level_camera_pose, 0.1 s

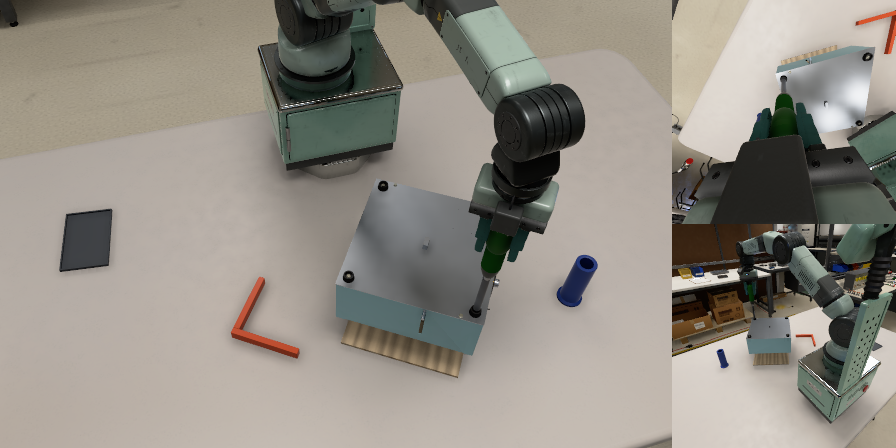R 223 709 526, 0 100 0, -93 0 38, 34. Camera 1085, 0 78 62, 100 0 0
R556677381500600500407500538034

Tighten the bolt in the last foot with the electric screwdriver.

R556677381500600501407500538000
